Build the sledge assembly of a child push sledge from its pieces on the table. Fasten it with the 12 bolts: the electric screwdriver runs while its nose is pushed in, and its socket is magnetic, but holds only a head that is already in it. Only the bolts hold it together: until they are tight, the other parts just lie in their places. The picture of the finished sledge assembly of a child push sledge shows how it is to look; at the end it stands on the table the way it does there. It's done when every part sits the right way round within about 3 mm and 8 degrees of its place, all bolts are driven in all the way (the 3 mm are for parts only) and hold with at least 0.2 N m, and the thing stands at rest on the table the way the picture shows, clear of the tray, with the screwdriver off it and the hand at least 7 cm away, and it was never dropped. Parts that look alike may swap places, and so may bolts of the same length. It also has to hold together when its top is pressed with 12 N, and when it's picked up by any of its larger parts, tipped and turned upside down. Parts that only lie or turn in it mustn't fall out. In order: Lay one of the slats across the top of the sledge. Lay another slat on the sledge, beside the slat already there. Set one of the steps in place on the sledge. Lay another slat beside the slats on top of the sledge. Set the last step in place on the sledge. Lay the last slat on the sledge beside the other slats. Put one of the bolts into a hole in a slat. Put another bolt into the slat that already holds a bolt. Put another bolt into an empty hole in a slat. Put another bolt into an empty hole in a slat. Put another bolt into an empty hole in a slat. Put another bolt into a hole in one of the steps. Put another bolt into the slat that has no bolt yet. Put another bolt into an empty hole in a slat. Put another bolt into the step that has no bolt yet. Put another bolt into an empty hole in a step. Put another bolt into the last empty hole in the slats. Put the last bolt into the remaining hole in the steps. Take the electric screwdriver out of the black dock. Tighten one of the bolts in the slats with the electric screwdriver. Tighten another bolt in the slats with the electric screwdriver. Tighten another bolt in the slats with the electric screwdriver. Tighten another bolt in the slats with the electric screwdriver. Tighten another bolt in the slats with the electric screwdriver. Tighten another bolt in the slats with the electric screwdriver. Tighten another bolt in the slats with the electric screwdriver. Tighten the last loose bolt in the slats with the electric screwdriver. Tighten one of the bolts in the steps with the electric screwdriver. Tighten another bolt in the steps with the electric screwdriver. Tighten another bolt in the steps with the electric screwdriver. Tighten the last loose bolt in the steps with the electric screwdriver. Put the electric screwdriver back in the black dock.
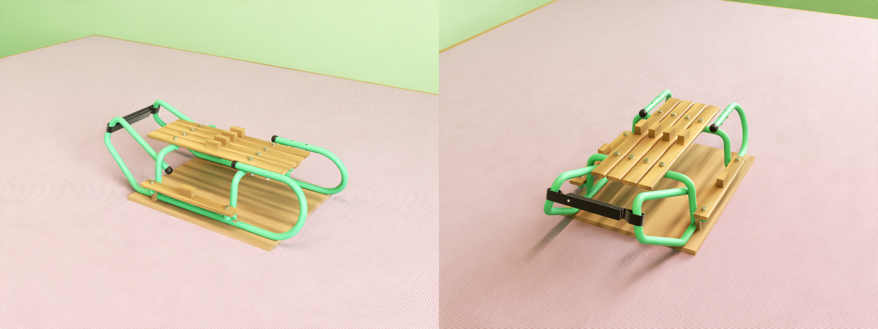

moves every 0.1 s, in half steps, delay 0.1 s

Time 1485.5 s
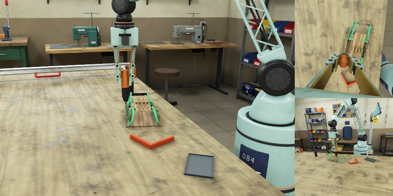C518 R475586594501600500599499516033e558423569

R499506526492500500500
R500506524492500500500
R497508524493500499500
R497508524491500498500
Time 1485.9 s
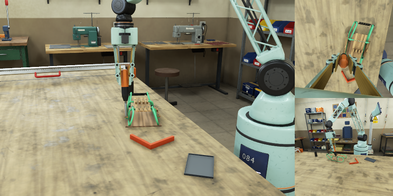C518 R474587599501599488599500516033e555426577

R497510524490500499500
R498510523492500500500
R498510520493500499500
R498510517493502499500
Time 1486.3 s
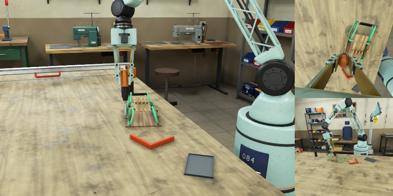C518 R474588605504597475599501516033e550432588

R499508513494500500500
R500506508497500500500
R502502504500500500500
R501498499
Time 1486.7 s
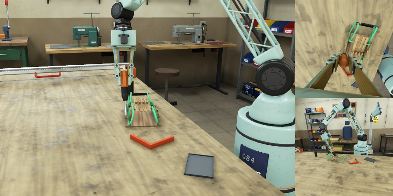C518 R473590607504595468599501515033e548435592

R500496497
R500492497
R500480500500500500500
R501464501
